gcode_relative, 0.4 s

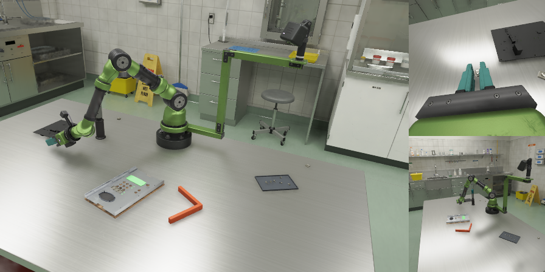R 320 -433 34, 3 -88 -47, -100 -4 0, 16. Camera 1200 601 703, -84 -31 -44, -38 92 7

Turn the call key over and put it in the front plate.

G91 G1 X1.2 Y3.3 Z7.5 A0.7 B0.3 C0.0 S14.2
